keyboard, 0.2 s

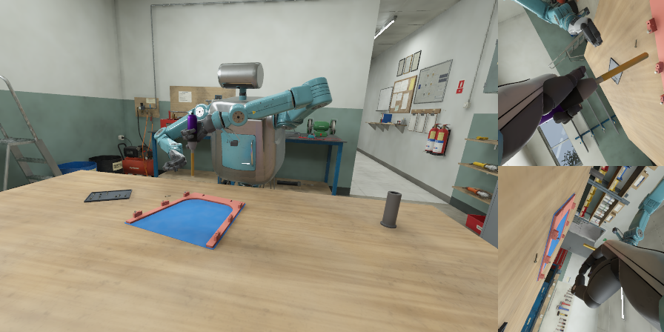R -330 254 913, -34 26 -90, 89 -21 -40, 0, tips 18 39 104, 19 56 106, 7 43 70. L -236 105 764, -72 36 -59, 62 -4 -78, 0, tips 66 -96 79, 21 -30 75, 5 -27 62. Base. Camera 353, 1 24 97, 100 -4 0

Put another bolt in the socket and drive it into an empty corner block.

R> a13 f4 s6 e6 l6 thumb 0 1 0 index 0 -1 0 middle 0 0 -1 L> d30 f10 s29 q6
